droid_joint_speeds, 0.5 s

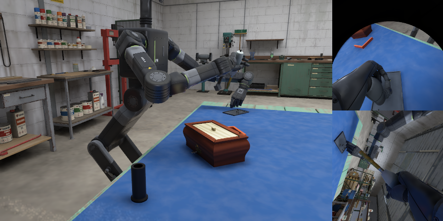R joints 53 38 -55 103 -52 23 45, 519 17 320, 78 61 -13, -56 78 28, 0, tips 18 67 115, 21 79 126, 5 42 122, -12 59 120, -27 79 109. L joints 44 38 -29 54 79 -108 -93, 429 360 32, -25 8 -96, 18 98 3, 0, tips 18 -41 106, 19 -53 107, 6 -45 63, -11 -43 56, -22 -41 51. Torso joints 311. Base. Camera 591 -1250 401, -35 91 -24, 93 36 -1

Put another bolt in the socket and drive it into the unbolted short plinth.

[0.00, 0.00, 0.00, 0.00, 0.00, 0.00, 0.00, 1.00, 0.000, 0.000, 0.000, 0.000, 0.000, 0.000, 0.000, 0.000, 0.000, 0.000, 0.000, 0.000, 0.000, 0.000, 0.000, -0.30, 0.10, 0.29, 0.42, 0.13, 0.28, 0.73, 1.00, 0.000, 0.000, 0.000, 0.000, 0.002, -0.002, 0.000, 0.000, 0.000, 0.000, 0.000, 0.000, 0.000, 0.000, 0.000, 0.000, 0.000, 0.000, 0.000]
